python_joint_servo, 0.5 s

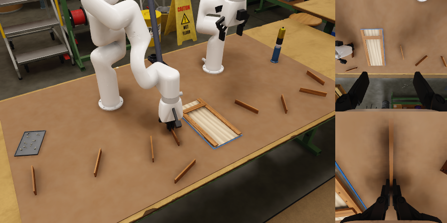R joints 23 5 3 150 -1 25 37, 392 -173 31, 0 0 -100, -20 -98 0, 5. L joints 50 -24 -14 114 -6 89 -143, 363 145 380, 0 -1 -100, 0 100 -1, 89. Camera 1213 -668 900, -67 39 -64, 51 86 -1
right.servo_j([0.397, 0.084, 0.044, 2.623, -0.012, 0.433, 0.649])
right.gripper.move(0.005)
left.servo_j([0.870, -0.414, -0.245, 1.994, -0.098, 1.550, -2.495])
left.gripper.move(0.089)

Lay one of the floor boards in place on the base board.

right.servo_j([0.396, 0.027, 0.047, 2.617, -0.005, 0.496, 0.646])
right.gripper.move(0.000)
